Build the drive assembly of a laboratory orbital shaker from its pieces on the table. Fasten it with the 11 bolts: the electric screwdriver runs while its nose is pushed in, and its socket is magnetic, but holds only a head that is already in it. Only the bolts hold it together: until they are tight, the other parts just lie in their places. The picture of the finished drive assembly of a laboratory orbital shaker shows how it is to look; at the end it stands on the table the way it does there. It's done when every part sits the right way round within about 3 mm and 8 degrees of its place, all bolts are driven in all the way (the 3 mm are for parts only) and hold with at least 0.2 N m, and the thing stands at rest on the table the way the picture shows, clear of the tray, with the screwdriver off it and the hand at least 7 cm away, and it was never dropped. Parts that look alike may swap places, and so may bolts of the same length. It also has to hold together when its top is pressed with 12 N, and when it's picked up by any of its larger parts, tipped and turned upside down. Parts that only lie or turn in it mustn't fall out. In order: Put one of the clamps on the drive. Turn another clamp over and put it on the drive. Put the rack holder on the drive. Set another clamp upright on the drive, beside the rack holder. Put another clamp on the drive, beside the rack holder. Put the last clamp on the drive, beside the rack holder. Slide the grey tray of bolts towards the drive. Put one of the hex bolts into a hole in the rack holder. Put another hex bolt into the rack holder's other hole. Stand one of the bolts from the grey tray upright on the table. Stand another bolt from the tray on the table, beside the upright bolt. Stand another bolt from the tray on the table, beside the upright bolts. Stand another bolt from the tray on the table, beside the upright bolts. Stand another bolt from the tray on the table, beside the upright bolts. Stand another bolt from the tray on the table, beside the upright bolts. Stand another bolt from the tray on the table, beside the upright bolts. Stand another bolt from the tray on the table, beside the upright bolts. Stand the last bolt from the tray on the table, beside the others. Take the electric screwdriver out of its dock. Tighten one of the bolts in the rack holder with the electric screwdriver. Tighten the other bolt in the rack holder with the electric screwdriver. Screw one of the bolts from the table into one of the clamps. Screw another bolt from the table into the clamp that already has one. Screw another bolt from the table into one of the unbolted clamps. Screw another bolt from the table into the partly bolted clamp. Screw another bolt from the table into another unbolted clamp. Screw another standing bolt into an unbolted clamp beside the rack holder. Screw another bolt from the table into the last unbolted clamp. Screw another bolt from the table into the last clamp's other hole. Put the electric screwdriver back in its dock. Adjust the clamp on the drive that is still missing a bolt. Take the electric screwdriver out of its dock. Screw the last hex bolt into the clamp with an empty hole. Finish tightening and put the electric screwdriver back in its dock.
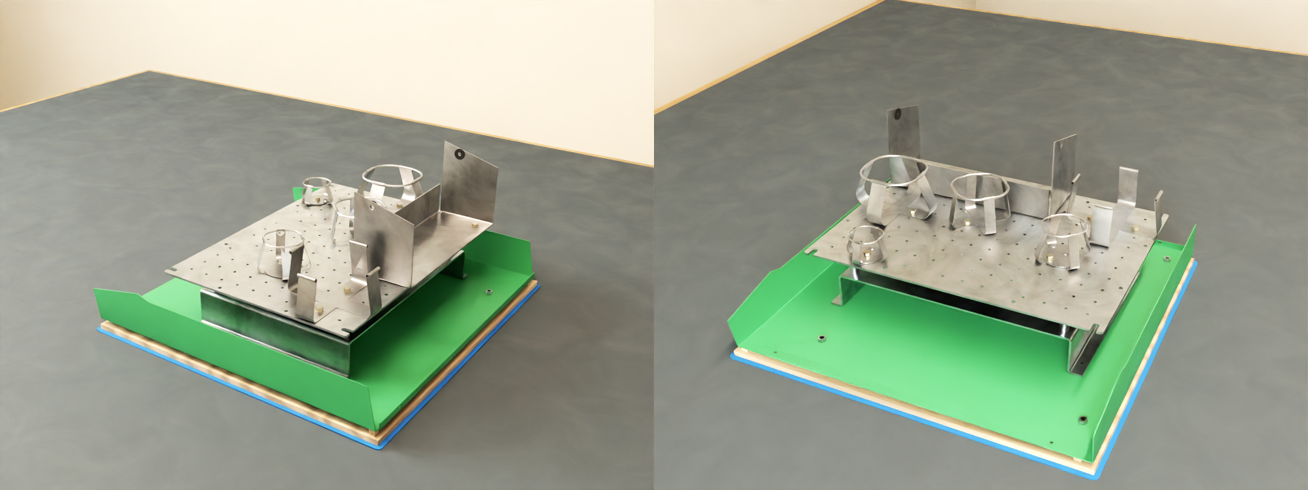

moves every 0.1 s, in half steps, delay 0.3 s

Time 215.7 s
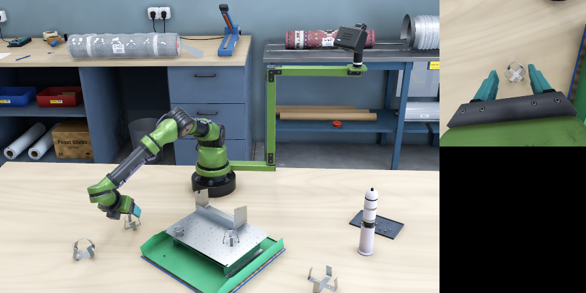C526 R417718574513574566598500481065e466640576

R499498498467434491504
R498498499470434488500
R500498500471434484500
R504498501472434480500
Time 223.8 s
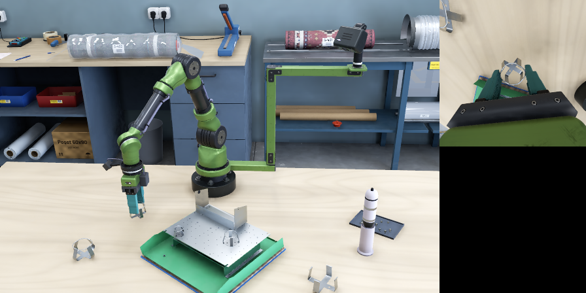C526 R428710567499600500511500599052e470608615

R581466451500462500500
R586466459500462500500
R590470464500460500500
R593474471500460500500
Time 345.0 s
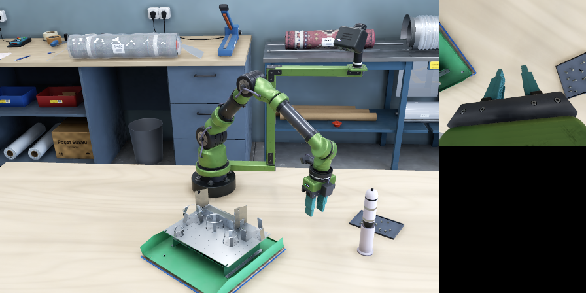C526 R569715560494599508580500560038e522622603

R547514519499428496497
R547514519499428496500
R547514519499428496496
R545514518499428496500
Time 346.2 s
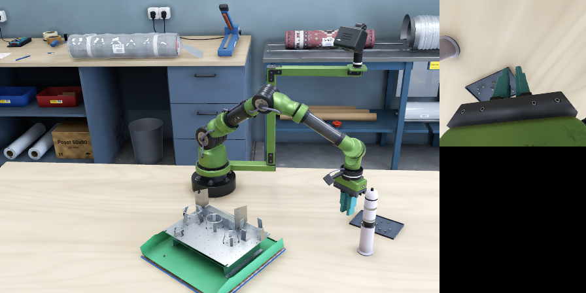C526 R598725572499600499437500578016e533634598

R502514501500498500500
R500502500
hold
hold
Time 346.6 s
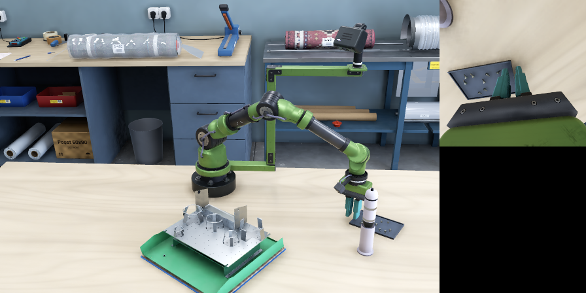C526 R603730574500600500422500562016e536638597

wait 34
R500502500500500500494
R501510498
R499516496
R499518496
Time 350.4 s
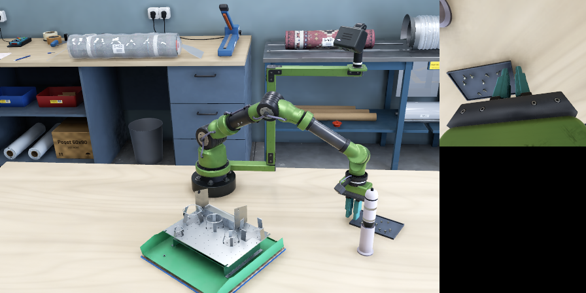C526 R603730574500600500422500562016e536638597

R501514498
hold
hold
hold
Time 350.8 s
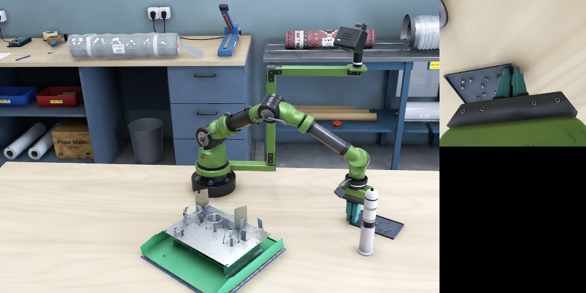C526 R603734574500600500422500562009e537640596

hold
hold
hold
hold
R499504502500500500491
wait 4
R500504500
hold
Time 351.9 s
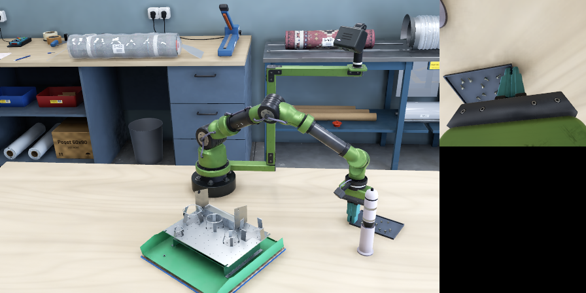C526 R603734574500600500422500562003e537640596

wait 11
R498504501
R493504504
R484502506
R474502512
R467502514
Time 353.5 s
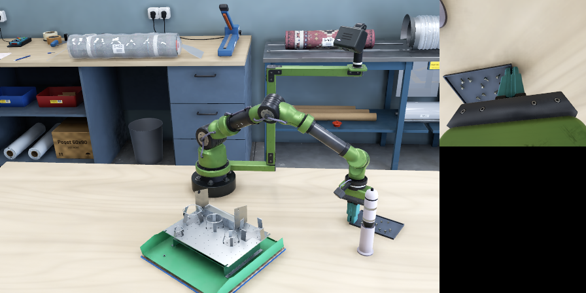C526 R603734574500600499422500562003e537640596

R461502514
R457502515
R450502516
R450502516
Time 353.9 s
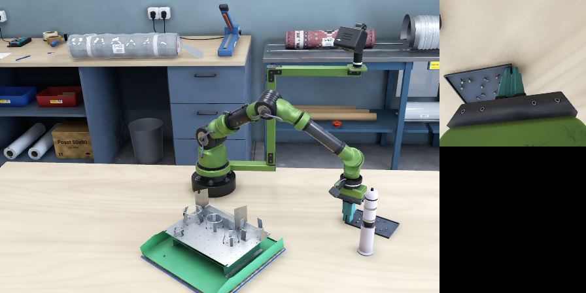C526 R599734575501600499422502562003e535637596

R448502517
R448502517
R448502515
R451502514
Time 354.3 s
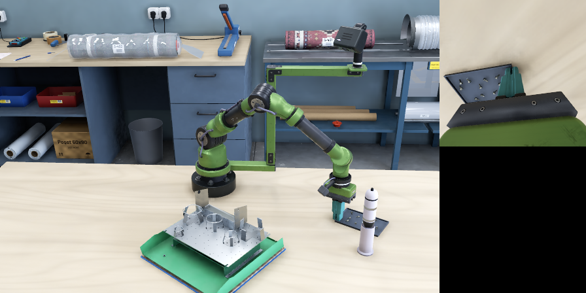C526 R590734578502600499422502562003e530631597

R455502513
R460502512
R464502511
R471502509
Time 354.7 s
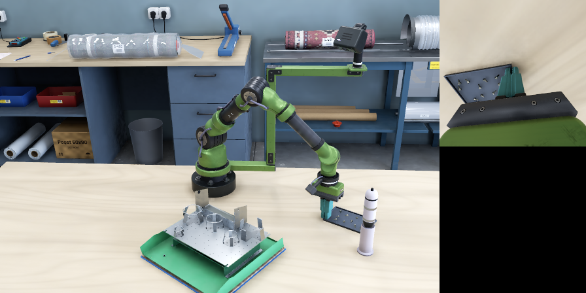C526 R581734581501600499421501562003e524626598

R478502506
R484502506
R489502503
hold
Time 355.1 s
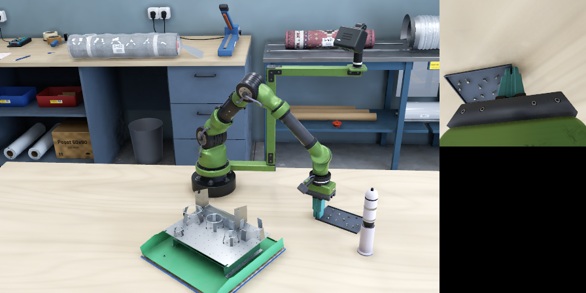C526 R576734582501600499421501562003e521623599

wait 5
R493502502501500502514
R493502502501500502509
hold
hold
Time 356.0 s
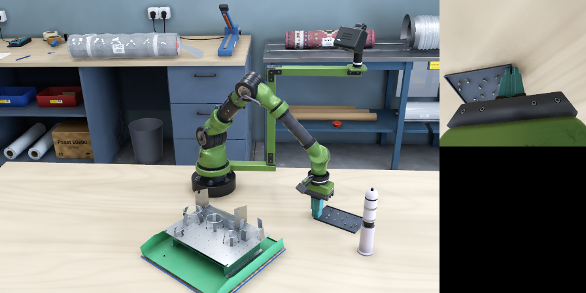C526 R575734583501600499422501562003e520622599

hold
hold
hold
hold
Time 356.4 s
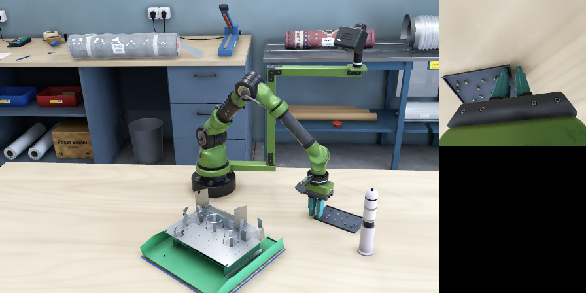C526 R574734583500600500422500562012e520622600

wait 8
R498492499
R498478499
R498466491500510500500
R496462476500524500500
R492464459500542500500
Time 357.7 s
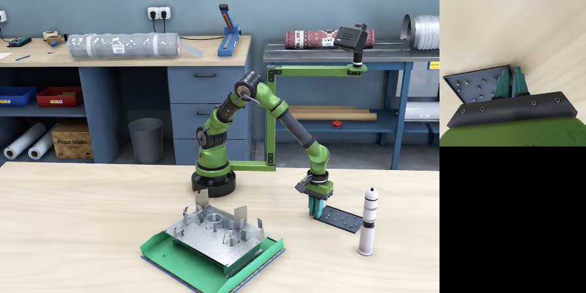C526 R574733583500600500422500562012e520622600

R491468442500558500500
R489468433500566500500
R488468430500570500500
R487468432500570500500
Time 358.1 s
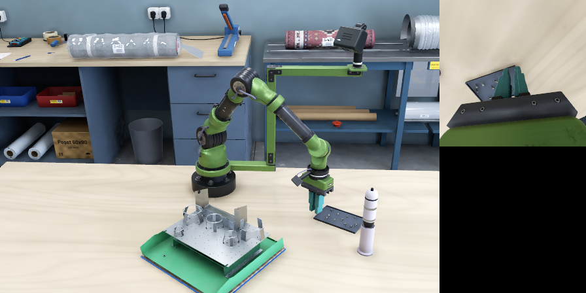C526 R572725577500600500438500578012e516619601

R489470433500568500500
R490476444500556500500
R494484461500538500500
R497490481500520500500
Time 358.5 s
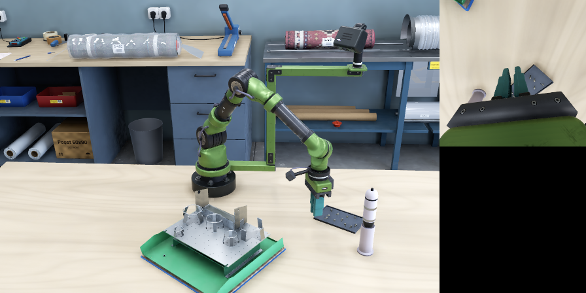C526 R570718562500600500485500599012e515620600

R498496493500508500500
hold
hold
hold
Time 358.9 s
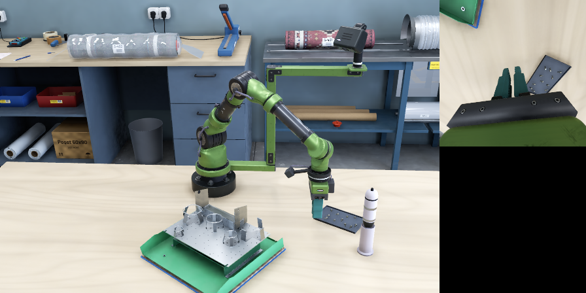C526 R569715555500600501510499600012e515621598

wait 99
R500500500499502502500
R502494501500508506500
R503488503501518511500
R506486510505534520500
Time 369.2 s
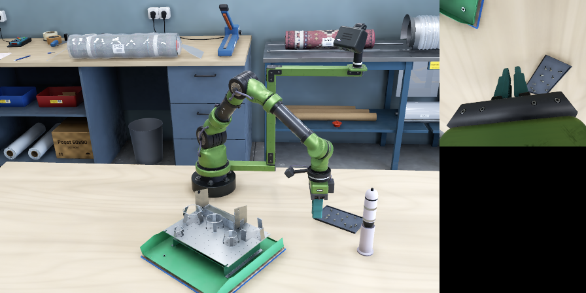C526 R568715555500600500510500600012e515621599

R507486514509548529500
R509490519512554534500
R513494522515558535505
R514496526522560533500
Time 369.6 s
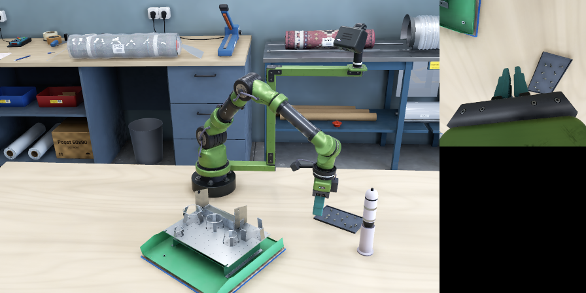C526 R569712556489599504528499596012e519622599

R515496529525560530500
R517496529528560526500
R521496529531562525500
R522496527534562521497
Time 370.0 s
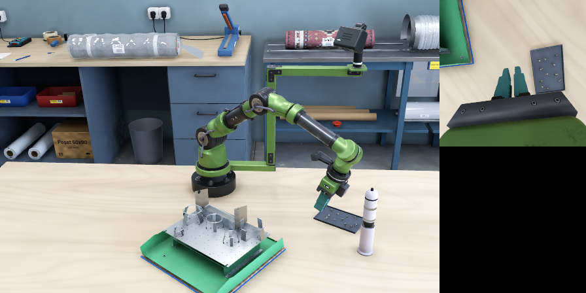C526 R572711561471592526566500575012e531634596

R523494529537560516500
R526494528539560510500
R529492524540562507500
R531492523539560502503
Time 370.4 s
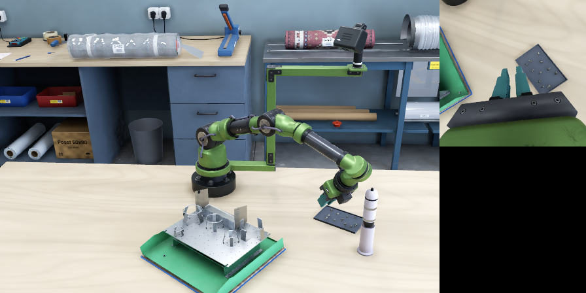C526 R576710567476578558592500538017e537649589

R532496521537560500500
R531516517536556495500
R528542512533552492500
R522568510525542492500
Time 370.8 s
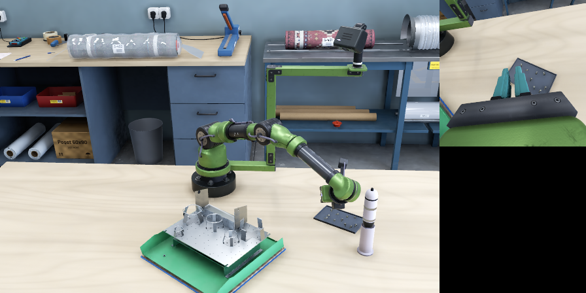C526 R583708572505556582600500494014e534654583

R517578507516530494495
R509568505509516496500
R503546503503506497500
R502524501501502498505
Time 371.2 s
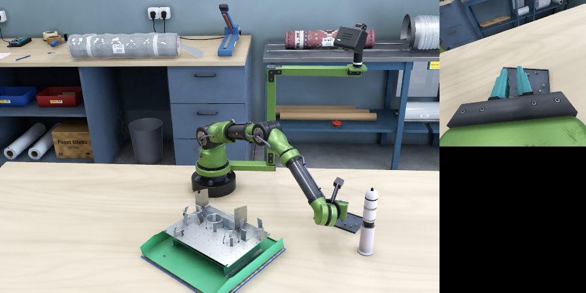C526 R588719575536537586592500461020e532655582

hold
hold
hold
hold
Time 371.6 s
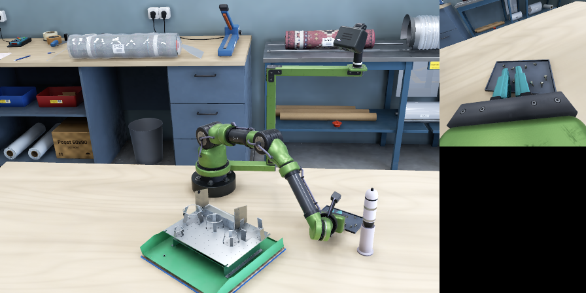C526 R589728575541534585590500456015e533661580

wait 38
R498502499500498500496
R496508499500494500500
R494512498500494500500
R496514499500496500500
R498512499
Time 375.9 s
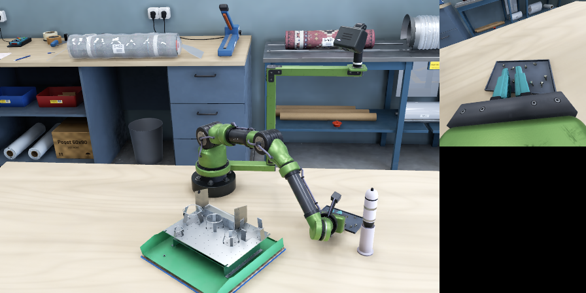C526 R589728575541534585590500457015e533662580

hold
hold
hold
hold
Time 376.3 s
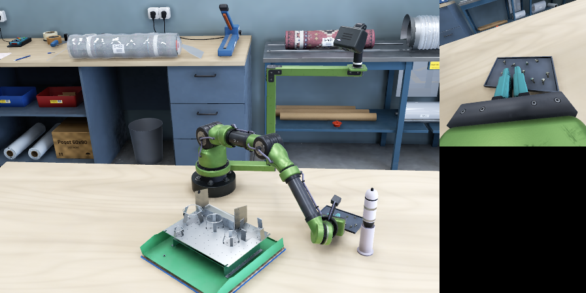C526 R588730575538534586592500460011e533665579

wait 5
R500492500
R500476500
R492466498493500502500
R477468492484500506500
R457478484469500515500
R436484477453500521500
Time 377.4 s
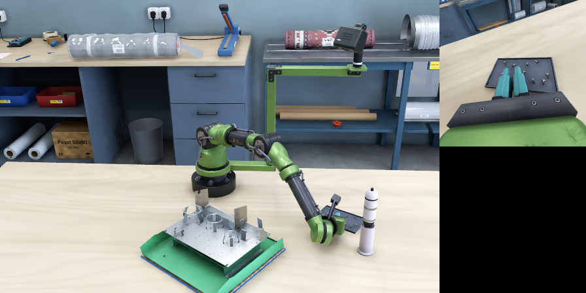C526 R588728575538534586591500460011e533663579

R421486469441500526500
R413484462436500529500
R406482458434498530500e466398572
R404480458433498532500e449404567
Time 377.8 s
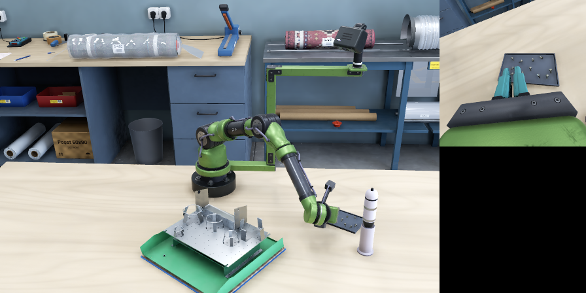C526 R579723572534555576591500459011e531646585

R406480456433500532500e441416565
R412478456436500529500e444430564
R429478464448498523500e453450552
R449482476462498517500e465468536
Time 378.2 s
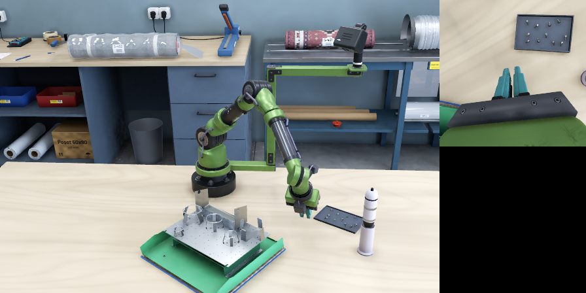C526 R559719564518590540591500459011e524625600

R473490486478500511500
R489496495
hold
hold
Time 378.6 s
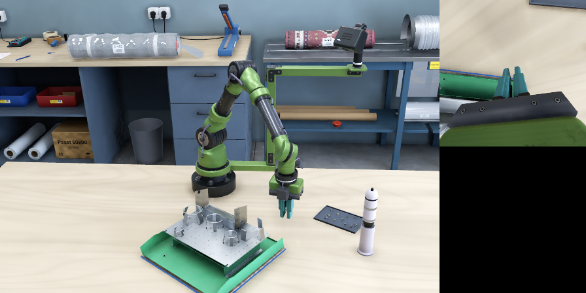C526 R544715556502600504592499460011e514613611

hold
hold
hold
hold
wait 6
